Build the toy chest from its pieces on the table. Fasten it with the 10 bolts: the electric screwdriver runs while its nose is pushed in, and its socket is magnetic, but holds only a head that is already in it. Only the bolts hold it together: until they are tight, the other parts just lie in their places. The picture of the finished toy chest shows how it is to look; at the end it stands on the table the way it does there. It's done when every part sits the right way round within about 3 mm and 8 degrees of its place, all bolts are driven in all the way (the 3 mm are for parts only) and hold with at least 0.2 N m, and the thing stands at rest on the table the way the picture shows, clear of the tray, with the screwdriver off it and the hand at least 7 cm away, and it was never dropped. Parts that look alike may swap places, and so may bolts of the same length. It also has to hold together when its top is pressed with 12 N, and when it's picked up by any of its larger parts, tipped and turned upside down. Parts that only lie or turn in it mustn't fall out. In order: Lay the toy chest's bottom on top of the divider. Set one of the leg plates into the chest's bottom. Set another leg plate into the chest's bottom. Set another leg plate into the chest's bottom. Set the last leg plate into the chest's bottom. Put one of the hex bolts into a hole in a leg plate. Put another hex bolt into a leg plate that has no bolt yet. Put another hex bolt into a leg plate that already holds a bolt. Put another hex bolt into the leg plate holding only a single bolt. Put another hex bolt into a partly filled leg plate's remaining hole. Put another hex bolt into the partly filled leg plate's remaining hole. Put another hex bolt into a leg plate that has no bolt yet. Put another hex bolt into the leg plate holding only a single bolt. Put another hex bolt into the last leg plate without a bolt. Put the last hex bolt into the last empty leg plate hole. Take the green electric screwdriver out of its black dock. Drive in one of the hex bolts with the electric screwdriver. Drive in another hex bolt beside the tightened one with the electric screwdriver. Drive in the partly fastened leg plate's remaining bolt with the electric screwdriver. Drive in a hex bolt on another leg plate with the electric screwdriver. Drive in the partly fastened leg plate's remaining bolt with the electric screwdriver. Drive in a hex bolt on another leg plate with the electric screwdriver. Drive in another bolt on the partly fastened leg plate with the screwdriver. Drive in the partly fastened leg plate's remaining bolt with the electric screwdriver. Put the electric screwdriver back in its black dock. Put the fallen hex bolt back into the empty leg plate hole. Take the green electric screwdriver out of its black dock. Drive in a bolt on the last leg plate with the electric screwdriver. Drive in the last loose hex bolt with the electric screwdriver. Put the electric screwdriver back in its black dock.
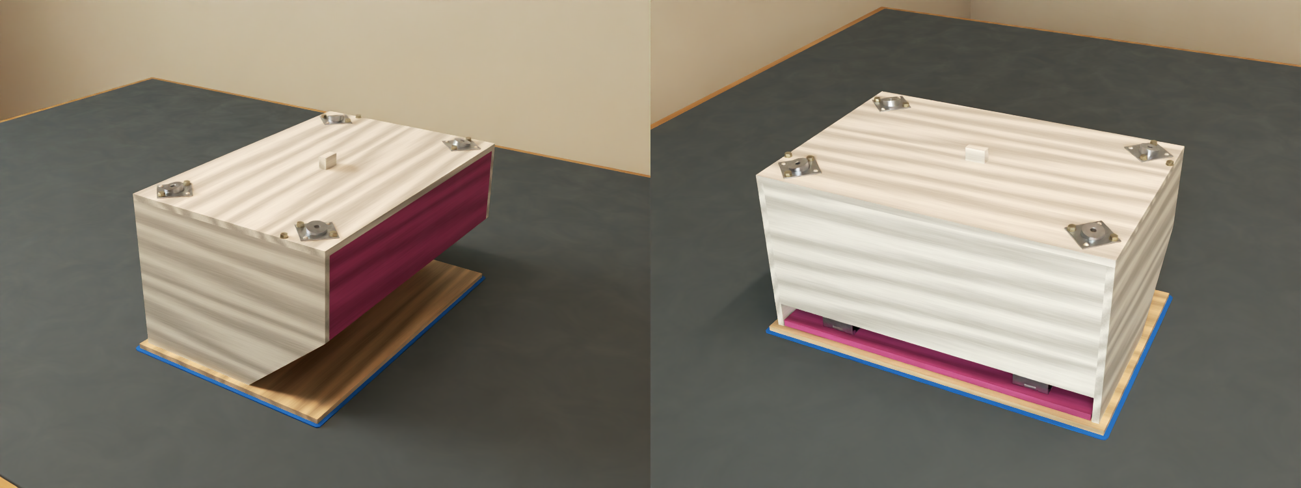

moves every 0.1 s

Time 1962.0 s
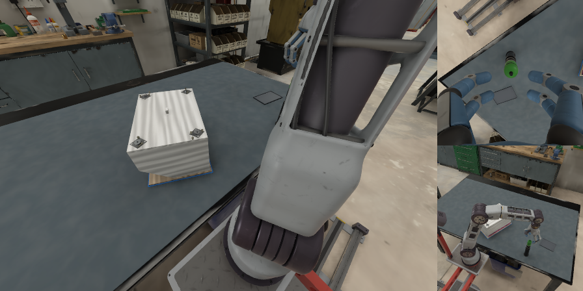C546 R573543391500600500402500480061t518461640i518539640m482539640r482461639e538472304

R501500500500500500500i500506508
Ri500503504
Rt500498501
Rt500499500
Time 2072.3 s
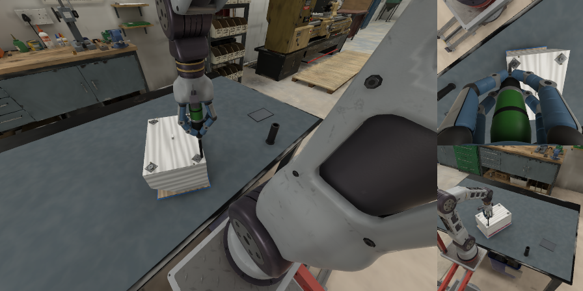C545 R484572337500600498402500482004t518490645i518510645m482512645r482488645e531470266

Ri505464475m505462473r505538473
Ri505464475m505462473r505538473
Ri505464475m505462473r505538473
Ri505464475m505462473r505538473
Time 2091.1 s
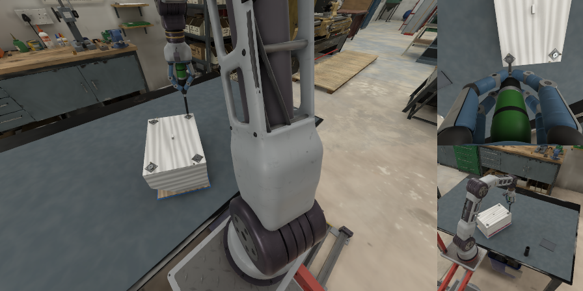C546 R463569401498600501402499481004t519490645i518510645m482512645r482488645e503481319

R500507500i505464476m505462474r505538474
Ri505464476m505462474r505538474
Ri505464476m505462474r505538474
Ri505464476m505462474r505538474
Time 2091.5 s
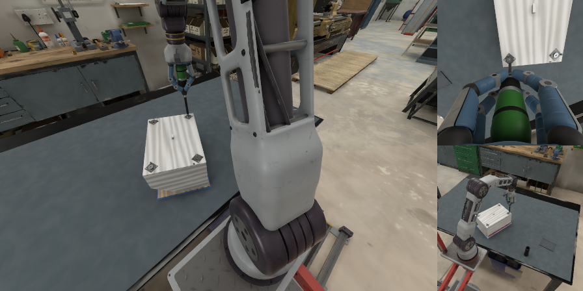C545 R463570401499600501402499481004t519490645i518510645m482512645r482488645e503481319

R500504500i505464476m505462474r505538474
R500505500i505464476m505462474r505538474
Ri505464476m505462474r505538474
R500504499i505464476m505462474r505538474
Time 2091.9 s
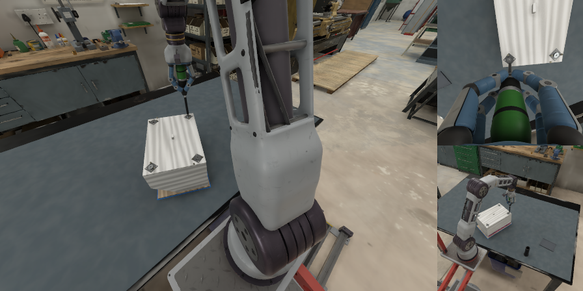C545 R463570401499600501402499481004t519490645i518510645m482512645r482488645e503481319

R500505499i505464476m505462474r505538474
Ri505464476m505462474r505538474
Ri505464476m505462474r505538474
R500505500i505464476m505462474r505538474
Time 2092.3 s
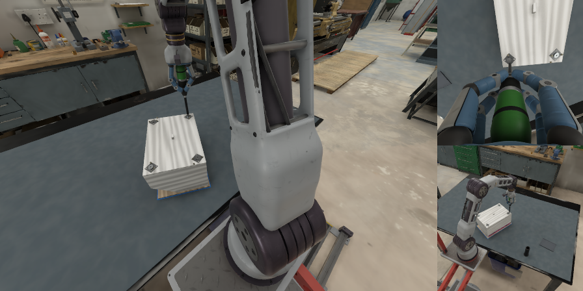C545 R463570401499600501402499481004t518490645i518510645m482512645r482488645e503481319

Ri505464476m505462474r505538474
Ri505464476m505462474r505538474
Ri505464476m505462474r505538474
R500505500i505464476m505462474r505538474
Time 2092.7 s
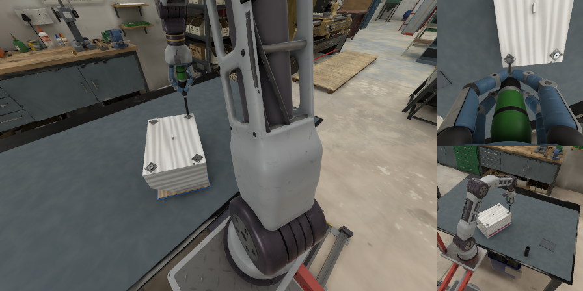C545 R463571401499600501402499480004t519490645i518510645m482512645r482488645e503481319

Ri505464476m505462474r505538474
Ri505464476m505462474r505538474
R500505499i505464476m505462474r505538474
Ri505464476m505462474r505538474
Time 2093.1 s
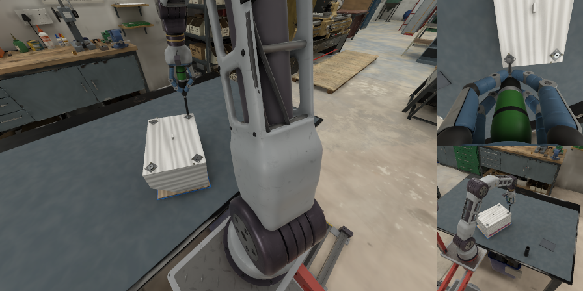C545 R463571401499600501402499481004t518490645i518510645m482512645r482488645e503481319

R500505500i505464476m505462474r505538474
R500505500i505464476m505462474r505538474
Ri505464476m505462474r505538474
Ri505464476m505462474r505538474
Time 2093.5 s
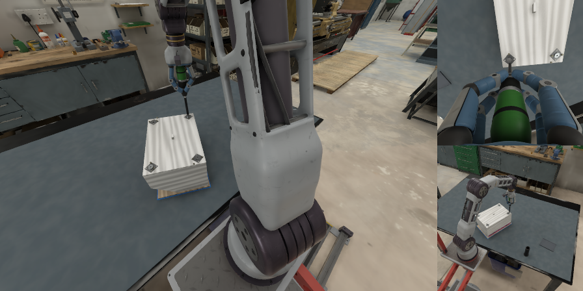C545 R463571401499600501402499480004t519490645i518510645m482512645r482488645e503481319

R500505500i505464476m505462474r505538474
Ri505464476m505462474r505538474
R500506500i505464476m505462474r505538474
Ri505464476m505462474r505538474
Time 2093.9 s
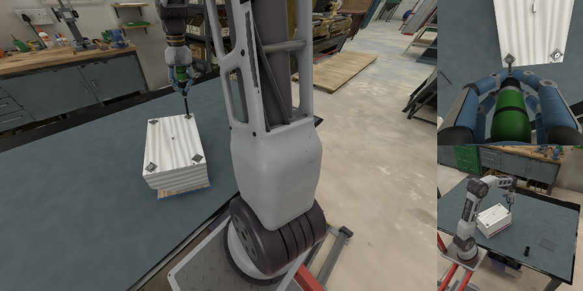C545 R463571401499600501402499480004t519490645i518510645m482512645r482488645e503481319

R500505499i505464476m505462474r505538474
Ri505464476m505462474r505538474
Ri505464476m505462474r505538474
R500505500i505464476m505462474r505538474
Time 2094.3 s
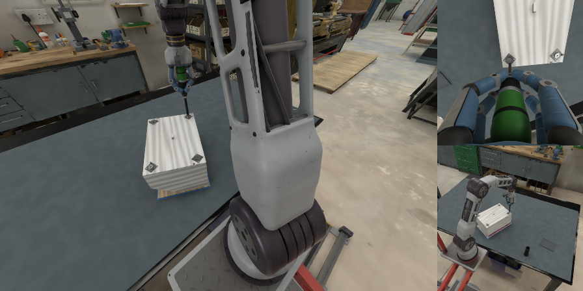C545 R463571401499600501402499481004t519490645i518510645m482512645r482488645e503481319

Ri505464476m505462474r505538474
R500505500i505464476m505462474r505538474
Ri505464476m505462474r505538474
R500506500i505464476m505462474r505538474
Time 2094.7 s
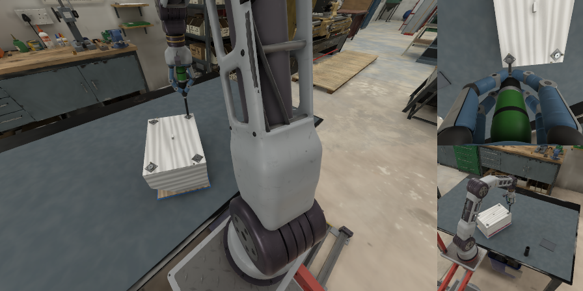C545 R463571401499600501402499480004t519490645i518510645m482512645r482488645e503481319

Ri505464476m505462474r505538474
Ri505464476m505462474r505538474
R500505499i505464476m505462474r505538474
Ri505464476m505462474r505538474
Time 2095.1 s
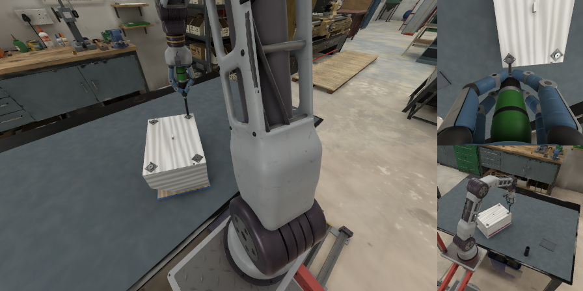C545 R463572401499600501402499481004t518490645i518510645m482512645r482488645e503481319

Ri505464476m505462474r505538474
R500505500i505464476m505462474r505538474
Ri505465476m505461474r505538474
Ri505464476m505462474r505538474
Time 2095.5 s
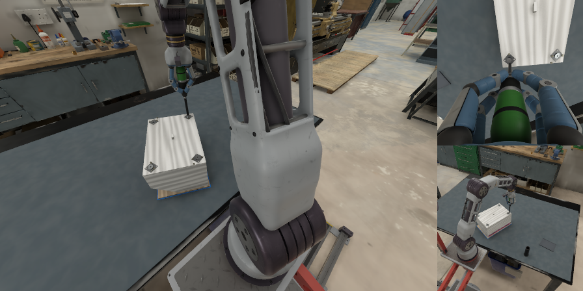C545 R463572401499600501402499480004t519490645i518510645m482512645r482488645e503481319

Ri505464476m505462474r505538474
Ri505464476m505462474r505538474
Ri505464476m505462474r505538474
Ri505464476m505462474r505538474
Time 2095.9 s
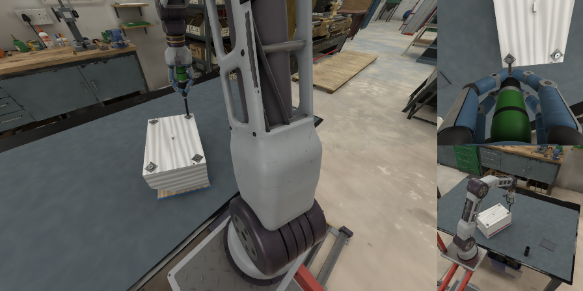C545 R463572401499600501402499480004t519490645i518510645m482512645r482488645e503481319

Ri505464476m505462474r505538474
Ri505464476m505462474r505538474
Ri505464476m505462474r505538474
Ri505464476m505462474r505538474
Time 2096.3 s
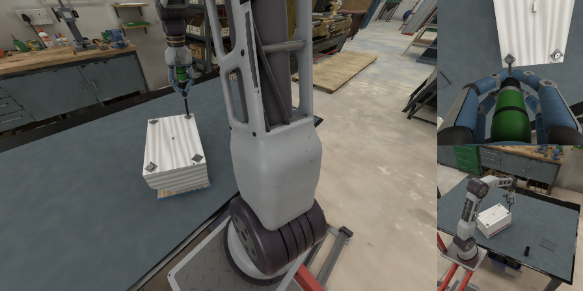C545 R463572401499600501402499481004t519490645i518510645m482512645r482488645e503481319

Ri505464476m505462474r505538474
Ri505464476m505462474r505538474
Ri505464476m505462474r505538474
Ri505464476m505462474r505538474
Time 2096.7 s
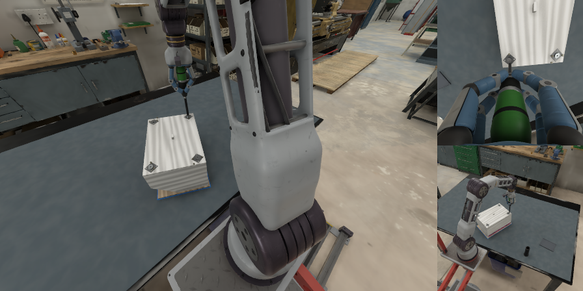C545 R463572401498600501402499481004t519490645i518510645m482512645r482488645e503481319

Ri505464476m505462474r505538474
Ri505464476m505462474r505538474
Ri505464476m505462474r505538474
Ri505464476m505462474r505538474
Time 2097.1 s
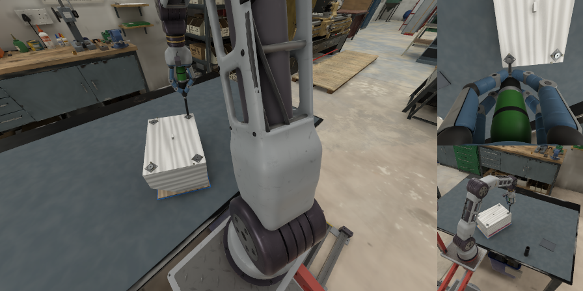C545 R463572401498600501402499481004t519490645i518510645m482512645r482488645e503481319

R500503500i505464476m505462474r505538474
R501500500i505464476m505462474r505538474
R501496500i505464476m505462474r505538474
R501493498i505464475m505462473r505538474
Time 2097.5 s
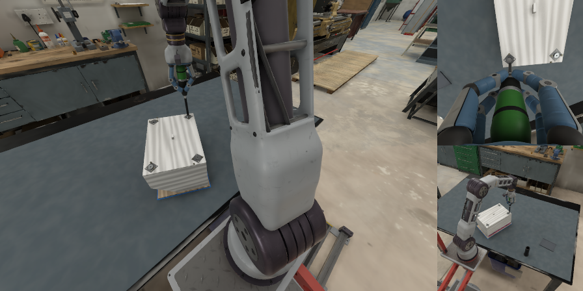C546 R463570401498600501402499480004t519490645i518510645m482512645r482488645e503481319

R502490495i505464475m505462473r505538474
R503486492i505464475m505462474r505538474
R503487491i505464475m505462474r505538474
R502492491499500499500i505464475m505462474r505538474
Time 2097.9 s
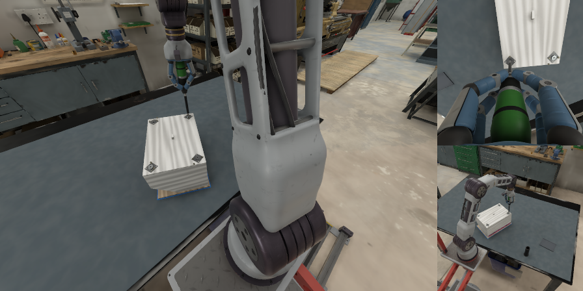C546 R464566398499600501402499481004t519490645i518510645m482512645r482488645e505479316

R502494493i505464475m505462473r505538473
Ri505464475m505462473r505538473
R500498499i505464475m505462474r505538474
Ri505464475m505462474r505538474
Ri505464475m505462474r505538474
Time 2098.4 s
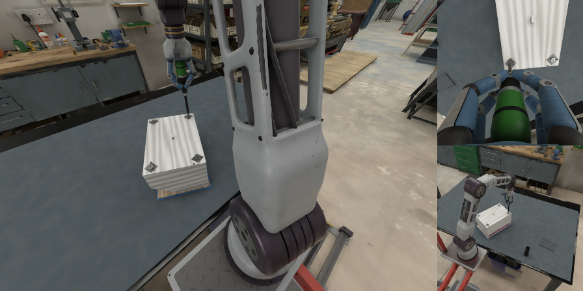C546 R465565397499600500402499481004t519490645i518510645m482512645r482488645e505479315

Ri505464475m505462473r505538473
Ri505464475m505462473r505538473
Ri505464475m505462474r505538474
Ri505464475m505462474r505538474
Ri505464475m505462474r505538474
Ri505464475m505462474r505538474
Ri505464475m505462473r505538473
Ri505464475m505462473r505538473
Ri505464475m505462474r505538474
Ri505464475m505462474r505538474
Ri505464475m505462474r505538474
Ri505464475m505462474r505538474
Ri505464475m505462474r505538474
Ri505464475m505462474r505538474
Ri505464475m505462474r505538474
Ri505464475m505462474r505538474
Ri505464475m505462474r505538474
Ri505464475m505462474r505538474
Ri505464475m505462474r505538474
Ri505464475m505462474r505538474
Ri505464475m505462474r505538474
Ri505464475m505462474r505538474
Ri505464475m505462474r505538474
Ri505464475m505462474r505538474
Ri505464475m505462474r505538474
Ri505464475m505462474r505538474
Ri505464475m505462474r505538474
Ri505464475m505462474r505538474
Ri505464475m505462474r505538474
Ri505464475m505462474r505538474
Ri505464475m505462474r505538474
Ri505464475m505462474r505538474
Ri505464475m505462474r505538474
Ri505464475m505462474r505538474
Ri505464475m505462474r505538474
Ri505464475m505462474r505538474
Ri505464475m505462474r505538474
Ri505464475m505462474r505538474
Ri505464475m505462474r505538474
Ri505464475m505462474r505538474
Ri505464475m505462474r505538474
Ri505464475m505462474r505538474
Ri505464475m505462474r505538474
Ri505464475m505462474r505538474
Ri505464475m505462474r505538474
Ri505464475m505462474r505538474
Ri505464475m505462474r505538474
Ri505464475m505462474r505538474
Ri505464475m505462474r505538474
Ri505464475m505462474r505538474
Ri505464475m505462474r505538474
Ri505464475m505462474r505538474
Ri505464475m505462474r505538474
Ri505464475m505462474r505538474
Ri505464475m505462474r505538474
Ri505464475m505462474r505538474
Ri505464475m505462474r505538474
Ri505464475m505462474r505538474
Ri505464475m505462474r505538474
Ri505464475m505462474r505538474
Ri505464475m505462474r505538474
Ri505464475m505462474r505538474
Ri505464475m505462474r505538474
Ri505464475m505462474r505538474
Ri505464475m505462474r505538474
Ri505464475m505462474r505538474
Ri505464475m505462474r505538474
Ri505464475m505462474r505538474
Ri505464475m505462474r505538474
Ri505464475m505462474r505538474
Ri505464475m505462474r505538474
Ri505464475m505462474r505538474
Ri505464475m505462474r505538474
Ri505464475m505462474r505538474
Ri505464475m505462474r505538474
Ri505464475m505462474r505538474
Ri505464475m505462474r505538474
Ri505464475m505462474r505538474
Ri505464475m505462474r505538474
Ri505464475m505462474r505538474
Ri505464475m505462474r505538474
Ri505464475m505462474r505538474
R500499499i505464475m505462474r505538474
R500500497i505464475m505462474r505538474
R501500495i505464475m505462474r505538474
R501501493i505464475m505462474r505538474
R502501491i505464475m505462474r505538474
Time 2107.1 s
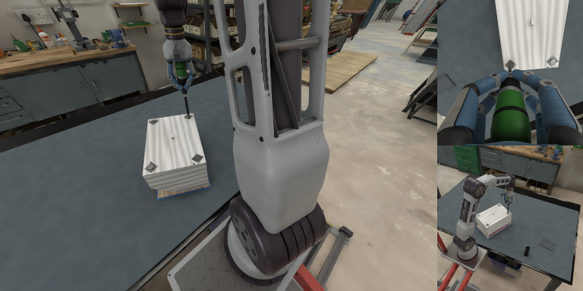C546 R465566395499600500402499481004t519490645i518510645m482512645r482488645e506478313

R501502491i505464475m505462474r505538474
R501502493i505464475m505462474r505538474
R500502496i505464475m505462474r505538474
Ri505464475m505462474r505538474
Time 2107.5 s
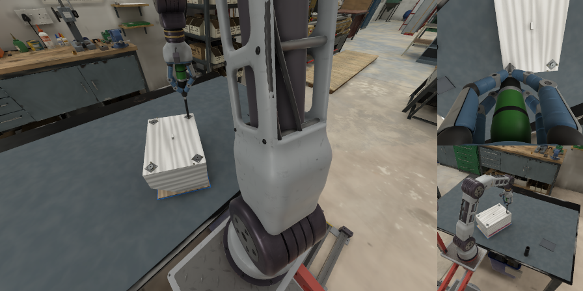C546 R465567392499600500402499480004t519490645i518510645m482512645r482488645e506477311

Ri505464475m505462474r505538474
Ri505464475m505462474r505538474
Ri505464475m505462474r505538474
Ri505464475m505462474r505538474
Ri505464475m505462474r505538474
Ri505464475m505462474r505538474
Ri505464475m505462474r505538474
Ri505464475m505462474r505538474
Ri505464475m505462474r505538474
Ri505464475m505462474r505538474
Ri505464475m505462474r505538474
Ri505464475m505462474r505538474
Ri505464475m505462474r505538474
Ri505464475m505462474r505538474
Ri505464475m505462474r505538474
Ri505464475m505462474r505538474
Ri505464475m505462474r505538474
Ri505464475m505462474r505538474
Ri505464475m505462474r505538474
Ri505464475m505462474r505538474
Ri505464475m505462474r505538474
Ri505464475m505462474r505538474
Ri505464475m505462474r505538474
Ri505464475m505462474r505538474
Ri505464475m505462474r505538474
Ri505464475m505462474r505538474
Ri505464475m505462474r505538474
Ri505464475m505462474r505538474
Ri505464475m505462474r505538474
Ri505464475m505462474r505538474
Ri505464475m505462474r505538474
Ri505464475m505462474r505538474
Ri505464475m505462474r505538474
Ri505464475m505462474r505538474
Ri505464475m505462474r505538474
Ri505464475m505462474r505538474
Ri505464475m505462474r505538474
Ri505464475m505462474r505538474
Ri505464475m505462474r505538474
Ri505464475m505462474r505538474
Ri505464475m505462474r505538474
Ri505464475m505462474r505538474
Ri505464475m505462474r505538474
Ri505464475m505462474r505538474
Ri505464475m505462474r505538474
Ri505464475m505462474r505538474
Ri505464475m505462474r505538474
Ri505464475m505462474r505538474
Ri505464475m505462474r505538474
Ri505464475m505462474r505538474
Ri505464475m505462474r505538474
Ri505464475m505462474r505538474
Ri505464475m505462474r505538474
Ri505464475m505462474r505538474
Ri505464475m505462474r505538474
Ri505464475m505462474r505538474
Ri505464475m505462474r505538474
Ri505464475m505462474r505538474
Ri505464475m505462474r505538474
Ri505464475m505462474r505538474
Ri505464475m505462474r505538474
Ri505464475m505462474r505538474
Ri505464475m505462474r505538474
Ri505464475m505462474r505538474
Ri505464475m505462474r505538474
Ri505464475m505462474r505538474
Ri505464475m505462474r505538474
Ri505464475m505462474r505538474
Ri505464475m505462474r505538474
Ri505464475m505462474r505538474
Ri505464475m505462474r505538474
Ri505464475m505462474r505538474
Ri505464475m505462474r505538474
Ri505464475m505462474r505538474
Ri505464475m505462474r505538474
Ri505464475m505462474r505538474
Ri505464475m505462474r505538474
Ri505464475m505462474r505538474
Ri505464475m505462474r505538474
Ri505464475m505462474r505538474
Ri505464475m505462474r505538474
Ri505464475m505462474r505538474
Ri505464475m505462474r505538474
Ri505464475m505462474r505538474
Ri505464475m505462474r505538474
Ri505464475m505462474r505538474
Ri505464475m505462474r505538474
Ri505464475m505462474r505538474
Ri505464475m505462474r505538474
Ri505464475m505462474r505538474
Ri505464475m505462474r505538474
Ri505464475m505462474r505538474
Ri505464475m505462474r505538474
Ri505464475m505462474r505538474
Ri505464475m505462474r505538474
Ri505464475m505462474r505538474
Ri505464475m505462474r505538474
Ri505464475m505462474r505538474
Ri505464475m505462474r505538474
Ri505464475m505462474r505538474
Ri505464475m505462474r505538474
R501500502499500501500i505464475m505462474r505538474
R501501504i505464475m505462474r505538474
Ri505464475m505462474r505538474
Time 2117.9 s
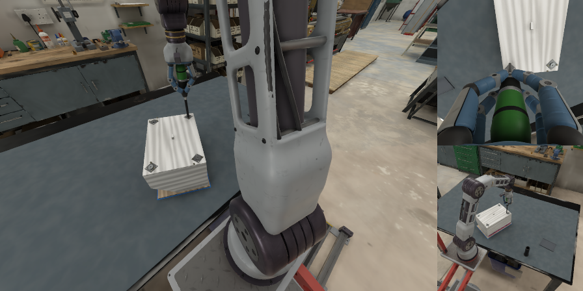C546 R465568393498600499402498481004t519490645i518510645m482512645r482488645e506478312

R500500501i505464475m505462474r505538474
Ri505464475m505462474r505538474
Ri505464475m505462474r505538474
Ri505464475m505462474r505538474
Ri505464475m505462474r505538474
Ri505464475m505462474r505538474
Ri505464475m505462474r505538474
Ri505464475m505462474r505538474
Ri505464475m505462474r505538474
Ri505464475m505462474r505538474
Ri505464475m505462474r505538474
Ri505464475m505462474r505538474
Ri505464475m505462474r505538474
Ri505464475m505462474r505538474
Ri505464475m505462474r505538474
Ri505464475m505462474r505538474
Ri505464475m505462474r505538474
Ri505464475m505462474r505538474
Ri505464475m505462474r505538474
Ri505464475m505462474r505538474
Ri505464475m505462474r505538474
Ri505464475m505462474r505538474
Ri505464475m505462474r505538474
Ri505464475m505462474r505538474
Ri505464475m505462474r505538474
Ri505464475m505462474r505538474
Ri505464475m505462474r505538474
Ri505464475m505462474r505538474
Ri505464475m505462474r505538474
Ri505464475m505462474r505538474
Ri505464475m505462474r505538474
Ri505464475m505462474r505538474
Ri505464475m505462474r505538474
Ri505464475m505462474r505538474
Ri505464475m505462474r505538474
Ri505464475m505462474r505538474
Ri505464475m505462474r505538474
Ri505464475m505462474r505538474
Ri505464475m505462474r505538474
Ri505464475m505462474r505538474
Ri505464475m505462474r505538474
Ri505464475m505462474r505538474
Ri505464475m505462474r505538474
Ri505464475m505462474r505538474
Ri505464475m505462474r505538474
R500500500i505464475m505462474r505538474
R500502500i505464475m505462474r505538474
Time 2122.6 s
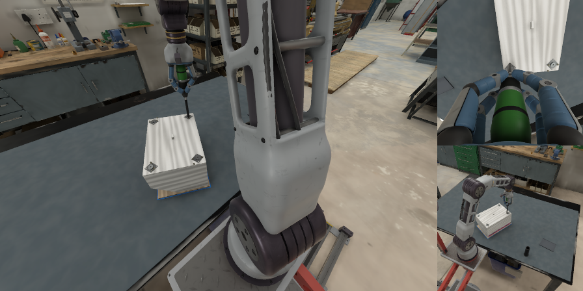C546 R465568393498600499402498481004t519490645i518510645m482512645r482488645e506478313

R500503500i505464475m505462474r505538474
R500503500i505464475m505462474r505538474
R501503500i505464475m505462474r505538474
R501503499i505464475m505462474r505538474
